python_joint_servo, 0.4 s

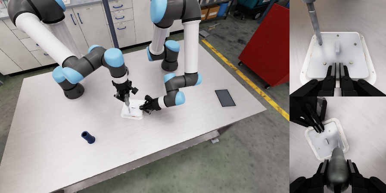R joints 32 2 110 114 90 -8, 404 -51 204, 4 1 -100, 64 -77 2, 34. L joints 8 24 124 122 39 57, 412 44 38, -39 -73 -57, -88 48 -1, 6. Camera 871 -69 829, -56 16 -81, 33 94 -4
right.servo_j([0.554, 0.039, 1.915, 1.983, 1.576, -0.139])
right.gripper.move(0.034)
left.servo_j([0.147, 0.423, 2.164, 2.125, 0.687, 0.995])
left.gripper.move(0.006)

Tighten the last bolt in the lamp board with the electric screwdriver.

right.servo_j([0.556, 0.028, 1.890, 1.948, 1.576, -0.137])
right.gripper.move(0.020)
left.servo_j([0.150, 0.431, 2.168, 2.146, 0.695, 1.005])
left.gripper.move(0.008)
